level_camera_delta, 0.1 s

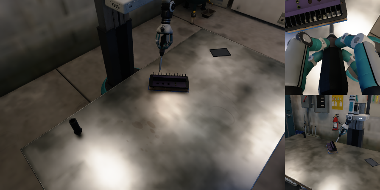R 127 767 1076, -11 88 -46, -34 40 85, 26, tips 0 -21 144, 21 -7 145, 12 16 145, -12 17 145, -21 -8 145. Base. Camera 973, -1 76 65, 100 1 0

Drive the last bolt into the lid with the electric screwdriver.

R478490483506511489485t500528480i461509469m476473474r526473471l541506466
